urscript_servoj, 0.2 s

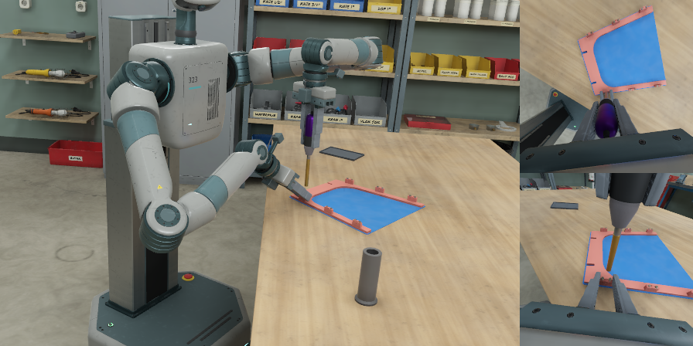R joints 46 31 -69 135 -138 62 21, 447 80 28, 25 75 -61, 95 -32 0, 28. L joints 102 29 -84 125 -75 95 -12, 451 89 189, 1 2 -100, 95 -32 0, 34. Torso joints 580. Base. Camera 1167 -1331 632, -50 80 -33, 84 54 6
servoj([0.8105, 0.5375, -1.2039, 2.3497, -2.4065, 1.0810, 0.3587]) # right
rq_move(199) # right
servoj([1.7818, 0.5123, -1.4679, 2.1756, -1.3116, 1.6528, -0.2074]) # left
rq_move(187) # left
set_torso([0.580])
set_base([0.000, 0.000, 0.0000])

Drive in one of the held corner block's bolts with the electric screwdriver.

servoj([0.8108, 0.5364, -1.2062, 2.3464, -2.4035, 1.0842, 0.3586]) # right
rq_move(254) # right
servoj([1.7797, 0.5132, -1.4687, 2.1768, -1.3145, 1.6518, -0.2077]) # left
rq_move(255) # left
set_base([0.000, 0.000, -0.0001])
